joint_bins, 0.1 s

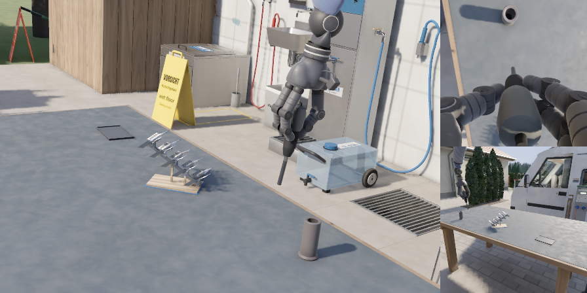R joints 90 39 -109 103 -73 -13 156, 762 -233 277, 12 -9 -99, 99 -2 12, 19, tips 0 -22 176, 15 21 178, -15 19 178. Torso joints 943. Base. Camera 1628 722 657, -54 -78 -32, -84 54 8

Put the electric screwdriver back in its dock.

129 122 129 126 128 134 131 7 128 128 128 128 128 128 128 128 128 127 128 128 128
